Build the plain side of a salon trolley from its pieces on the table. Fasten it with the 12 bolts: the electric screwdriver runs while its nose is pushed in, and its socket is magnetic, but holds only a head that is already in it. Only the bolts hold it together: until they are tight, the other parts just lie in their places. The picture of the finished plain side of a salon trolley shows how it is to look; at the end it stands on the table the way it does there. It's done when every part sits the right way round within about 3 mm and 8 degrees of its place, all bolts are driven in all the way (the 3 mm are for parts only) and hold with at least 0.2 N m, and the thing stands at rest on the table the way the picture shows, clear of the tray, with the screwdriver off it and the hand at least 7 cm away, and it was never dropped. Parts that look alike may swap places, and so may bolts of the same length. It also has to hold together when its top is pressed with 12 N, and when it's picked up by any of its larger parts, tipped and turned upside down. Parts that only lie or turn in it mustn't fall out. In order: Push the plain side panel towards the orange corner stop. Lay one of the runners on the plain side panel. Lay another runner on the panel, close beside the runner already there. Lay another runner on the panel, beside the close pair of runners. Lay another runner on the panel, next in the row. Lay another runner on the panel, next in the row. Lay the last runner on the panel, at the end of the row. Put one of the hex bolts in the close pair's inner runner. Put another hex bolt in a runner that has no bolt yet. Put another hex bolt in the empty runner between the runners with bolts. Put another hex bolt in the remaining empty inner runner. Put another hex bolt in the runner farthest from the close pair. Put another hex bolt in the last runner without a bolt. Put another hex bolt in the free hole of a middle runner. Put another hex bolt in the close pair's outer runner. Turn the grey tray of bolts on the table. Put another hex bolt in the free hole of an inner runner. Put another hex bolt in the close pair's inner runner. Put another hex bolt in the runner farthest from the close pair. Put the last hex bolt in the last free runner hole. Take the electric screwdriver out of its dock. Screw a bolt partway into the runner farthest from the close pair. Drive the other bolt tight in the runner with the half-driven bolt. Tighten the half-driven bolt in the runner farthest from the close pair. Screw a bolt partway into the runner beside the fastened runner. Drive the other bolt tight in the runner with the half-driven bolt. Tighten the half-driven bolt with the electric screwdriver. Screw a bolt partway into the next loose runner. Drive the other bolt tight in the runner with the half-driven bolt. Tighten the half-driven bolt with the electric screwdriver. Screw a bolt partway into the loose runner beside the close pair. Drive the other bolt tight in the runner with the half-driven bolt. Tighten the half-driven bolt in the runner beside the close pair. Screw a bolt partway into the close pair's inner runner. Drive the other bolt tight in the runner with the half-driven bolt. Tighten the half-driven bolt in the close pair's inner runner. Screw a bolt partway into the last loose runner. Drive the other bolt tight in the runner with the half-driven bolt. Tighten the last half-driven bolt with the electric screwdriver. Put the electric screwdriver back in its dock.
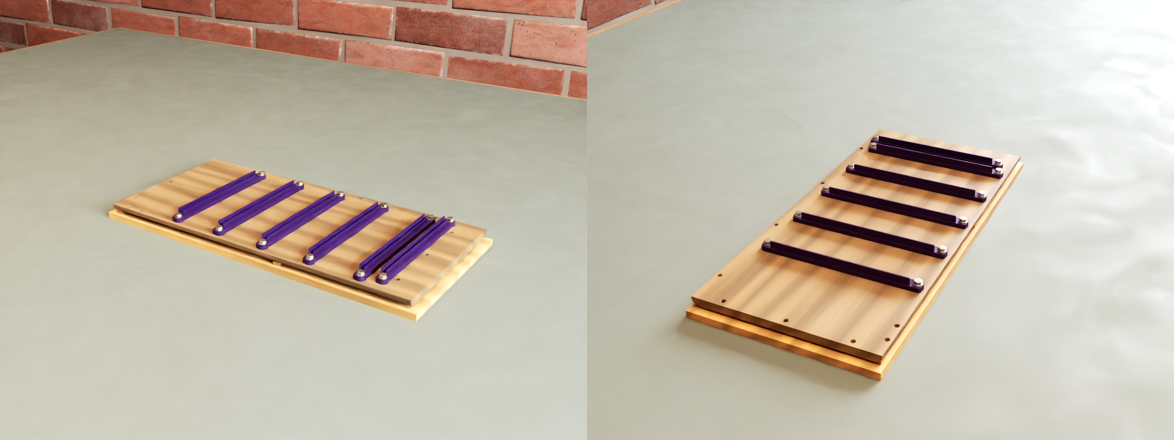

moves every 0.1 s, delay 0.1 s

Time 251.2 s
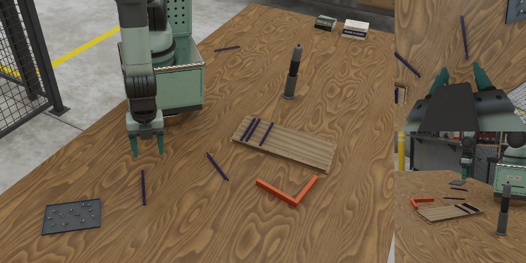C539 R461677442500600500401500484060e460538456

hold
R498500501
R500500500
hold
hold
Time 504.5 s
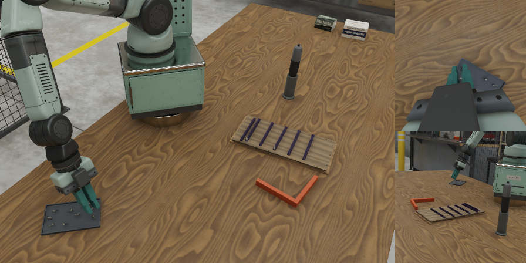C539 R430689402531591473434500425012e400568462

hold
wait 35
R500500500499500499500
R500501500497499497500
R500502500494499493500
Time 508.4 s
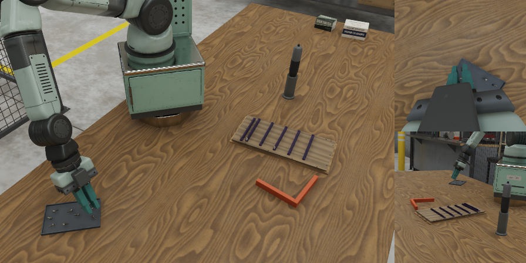C539 R430689401532591472434500425012e400568462

R500502501491500490500
R500503500490500488500
R500503500489500487500
R500503500488500486500
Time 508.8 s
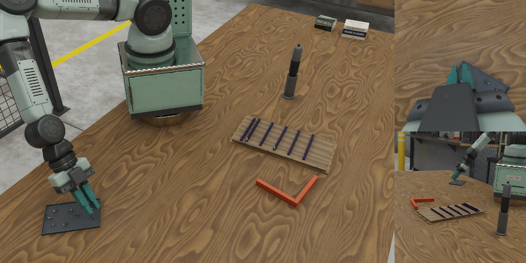C539 R430690402547579460434500424012e382584477

R500504500488500486500
R500508500489500487500
R499510500491499489500
R499511501494500493500
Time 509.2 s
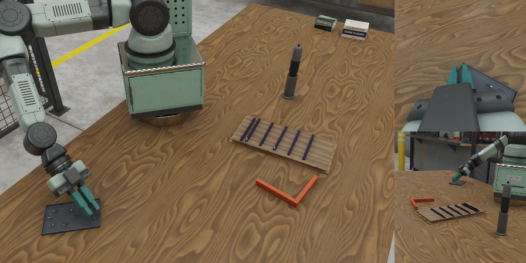C539 R430693402559563450435500424012e374603490

R500509500
R501506500
R500503500500500500488
hold
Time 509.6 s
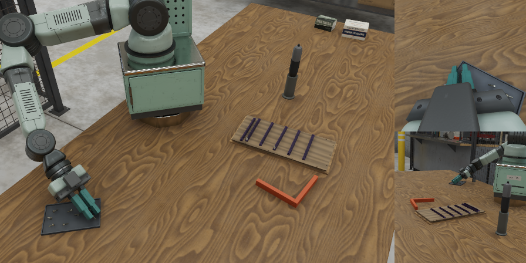C539 R430696402561559447435500424012e373613495

hold
R500500500
hold
hold
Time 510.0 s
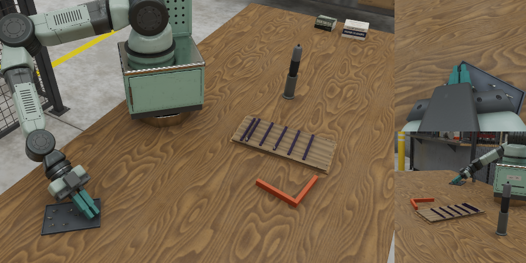C539 R430696402561559447435500424007e373614495

hold
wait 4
Re500505503
hold
hold
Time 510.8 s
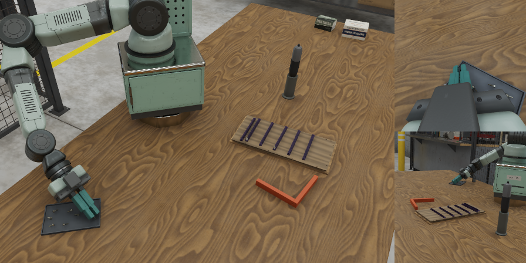C539 R430696402561559447435500424006e373615496

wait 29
R500497500
R501492500
R507489501502500500500
R519487504506502500500
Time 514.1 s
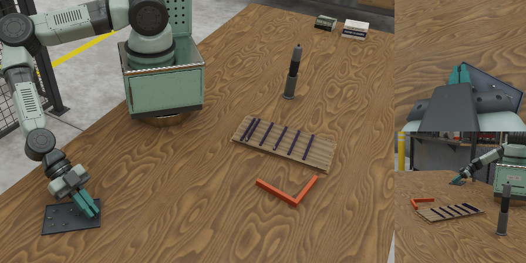C539 R430694402561559447435500424006e373614496

R532488507511504500500
R542490510515506500500
R546492512516507499500
R548493515517507500500
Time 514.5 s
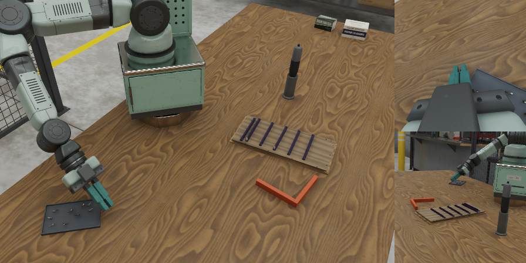C539 R445689405558567454430513430006e379593480

R548495516517508500500
R548496517517508501500
R547497519516508501500
R545497520516509501500
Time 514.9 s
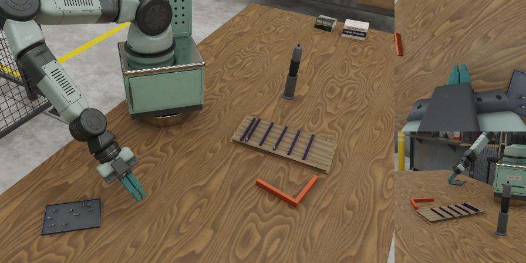C539 R463687411554576464423528443006e392580465

R544498520516509502500
R544498521516509502500
R542498522516509502500
R541499523516510503500
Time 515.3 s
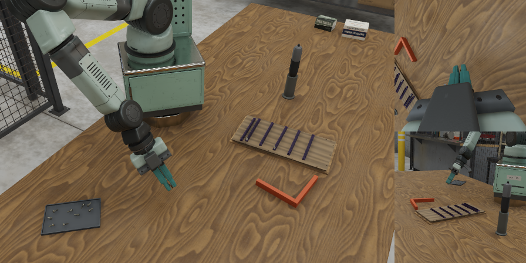C539 R482686419548585476415537462006e413568450

R539499523515510504500
R539499524515510504500
R538500525515510504500
R536500524515510505500
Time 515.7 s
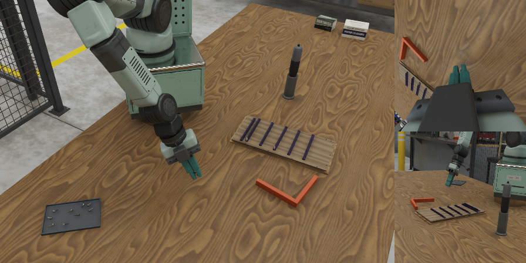C539 R502686431540591492409539487006e444559442

R536500524515511505500
R536501525514511506500
R535502525514511506500
R534502526514511507500
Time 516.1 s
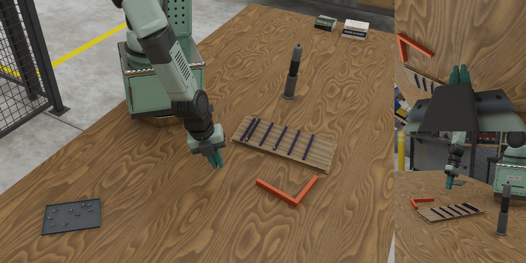C539 R517686441533594506406532510006e473554444

R533502526513511507500
R533502526513511507500
R533503527513511508500
R532505527512510509500
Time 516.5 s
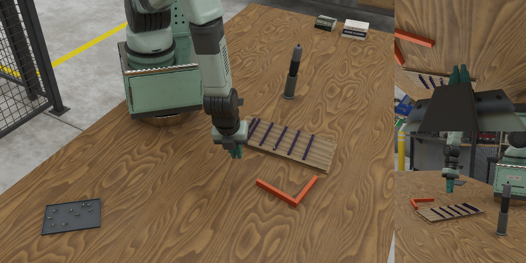C539 R532687452525595520407518532006e501553455

R530506526511510508500
R527506524510509507500
R521507519506506505500
R515508514503503502500
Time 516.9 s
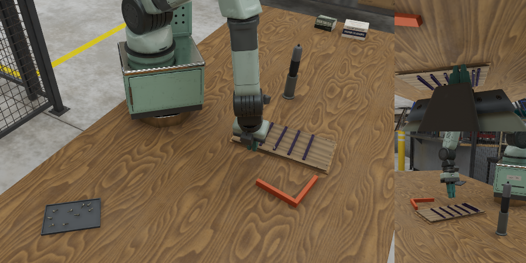C539 R544689463518593532411501546006e517558464

R507506507
R503503502500500500500
hold
hold
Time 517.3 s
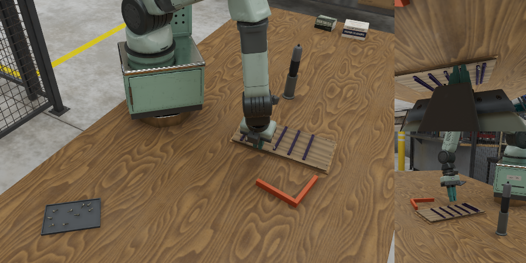C539 R547692465517593533412500547006e519559464

R499500500
Re486500486
hold
hold
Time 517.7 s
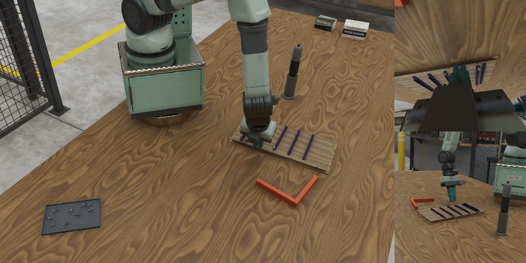C539 R547692465517593533412500547006e516560461

hold
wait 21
R501500501
R501500503
R502501504
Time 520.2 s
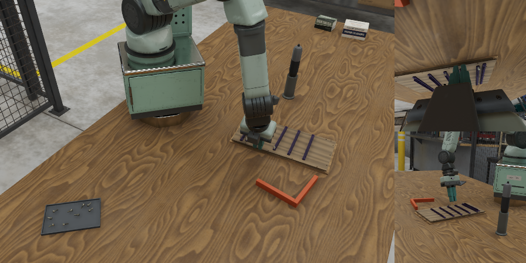C539 R547692466517593533412500547006e516560461

R504502506
R504503506
R502503503
R500503501
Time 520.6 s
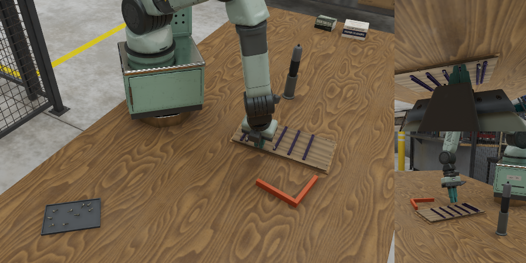C539 R548693468517593533412500547006e517560461

hold
hold
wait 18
R501500500
R501501500
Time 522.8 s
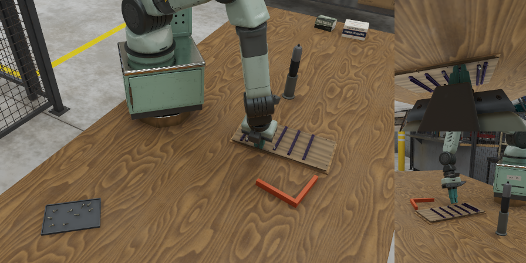C539 R549693468517593533412500547006e517561461

hold
R500502500
R500503500
R499504500
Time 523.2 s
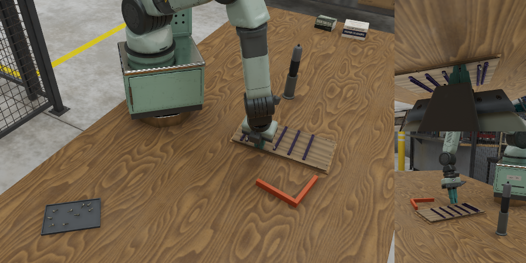C539 R549693468517593533412500547006e517561461

R499503500
hold
R499502500
hold
R499501500
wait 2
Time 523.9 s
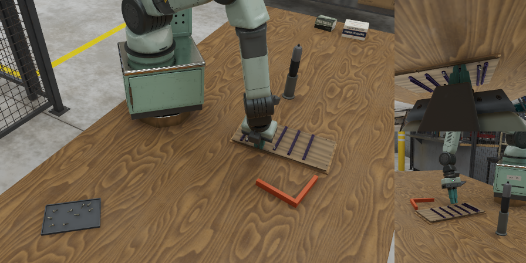C539 R549693468517593533412500547006e517561460

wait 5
Re495501495
hold
hold
hold
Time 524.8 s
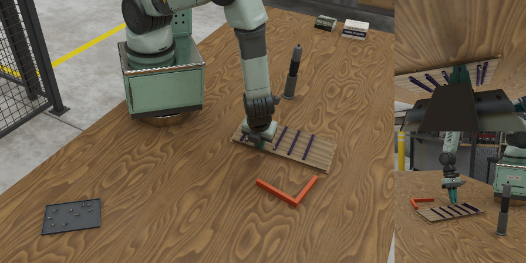C539 R549693468517593533412500547006e515561459

R500500500
R500499500
hold
hold
hold
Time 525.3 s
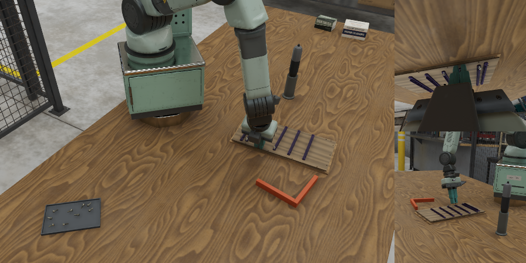C539 R549693468517593533412500547006e516561459

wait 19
R500501500
R500502500
R500503500
R500503500
hold
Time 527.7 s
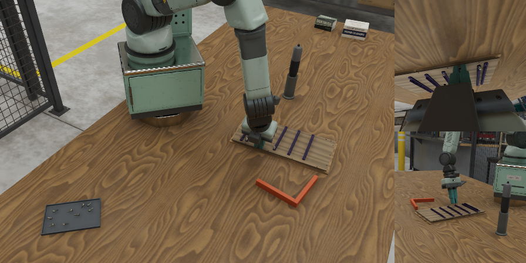C539 R549694468517593533412500547006e515561459

hold
hold
R500502500
hold
R500501500
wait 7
Re497501497
hold
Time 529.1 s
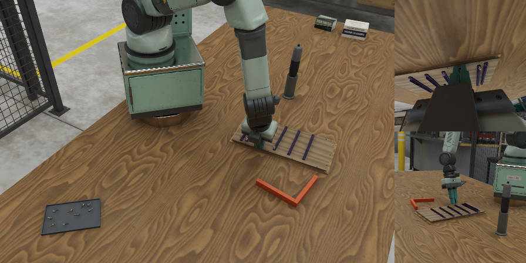C539 R549694468517593533412500547006e516561459

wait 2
R500500500
R500499500
hold
R500500501
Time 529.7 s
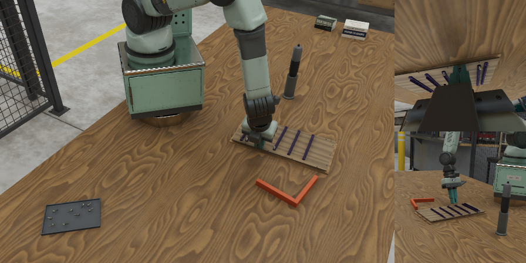C539 R549693468517593533412500547006e515561459

hold
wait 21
R500501500
R500502500
R500503500
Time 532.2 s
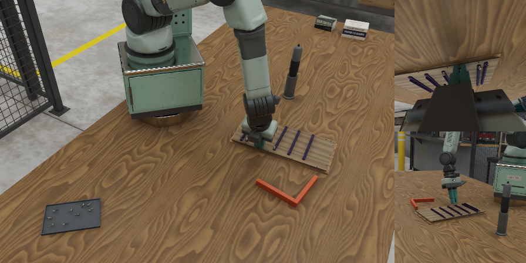C539 R549694468517593533412500547006e515562459

R500503500
R500503500
R500502500
R500502500
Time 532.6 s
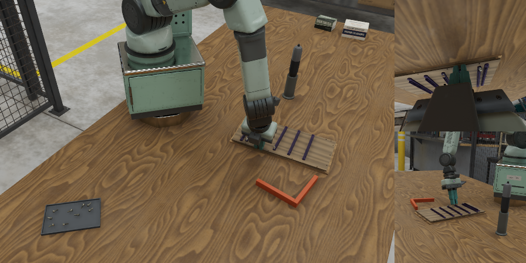C539 R549695468517593533412500547006e515563458

hold
hold
hold
R500501500
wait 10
R500500500
R500499500
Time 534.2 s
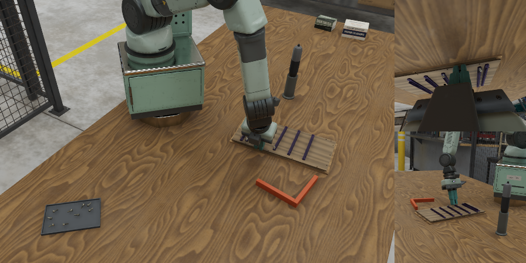C539 R549695468517593533412500547006e515563458

hold
R500500500500500500515
R500500500500500500506
hold
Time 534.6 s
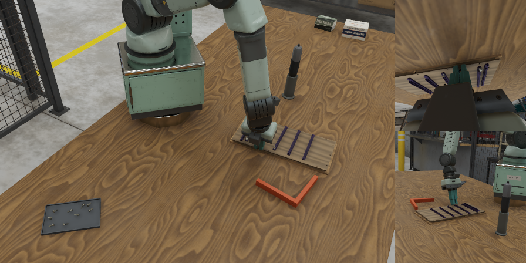C539 R549695468517593533412500547011e515563458

hold
hold
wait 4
Re497501497
hold
